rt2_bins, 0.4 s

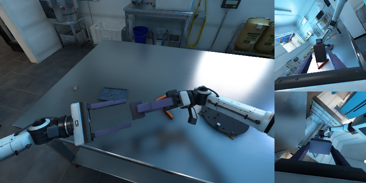R 423 -5 921, -27 96 0, -48 -14 87, 86. L 409 42 923, 26 -96 0, -83 -22 -50, 72. Base. Head 0 45. Camera 151 0 1293, 70 0 -71, 0 -100 0

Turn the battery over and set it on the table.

0 128 128 128 128 128 128 103 125 139 127 128 128 128 111 128 128 128 128 128
